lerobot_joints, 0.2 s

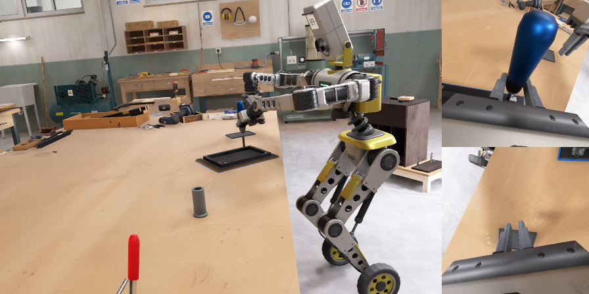R joints 67 80 -58 119 -88 100 -83, 354 -354 123, 0 0 -100, 86 51 0, 14. L joints 89 17 -99 94 -97 22 7, 468 -154 135, 22 -82 -52, -97 -26 0, 34. Torso joints 303. Base. Camera 937 1622 521, -19 -95 -26, -97 22 -8
{"right_j1.pos": 67.3, "right_j2.pos": 79.9, "right_j3.pos": -57.8, "right_j4.pos": 118.7, "right_j5.pos": -88.5, "right_j6.pos": 100.3, "right_j7.pos": -82.8, "right_grip.pos": 13, "left_j1.pos": 89.3, "left_j2.pos": 16.9, "left_j3.pos": -98.9, "left_j4.pos": 94.2, "left_j5.pos": -97.5, "left_j6.pos": 22.3, "left_j7.pos": 7.1, "left_grip.pos": 31, "t1.pos": 302.5, "forward.pos": 0.0, "left.pos": 0.0, "turn_left.pos": 0.0}

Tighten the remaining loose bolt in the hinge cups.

{"right_j1.pos": 67.3, "right_j2.pos": 79.9, "right_j3.pos": -57.8, "right_j4.pos": 118.8, "right_j5.pos": -88.5, "right_j6.pos": 100.3, "right_j7.pos": -82.8, "right_grip.pos": 13, "left_j1.pos": 89.6, "left_j2.pos": 17.2, "left_j3.pos": -98.6, "left_j4.pos": 94.7, "left_j5.pos": -97.4, "left_j6.pos": 22.5, "left_j7.pos": 7.3, "left_grip.pos": 22, "t1.pos": 302.7, "forward.pos": 0.0, "left.pos": -0.1, "turn_left.pos": 0.0}
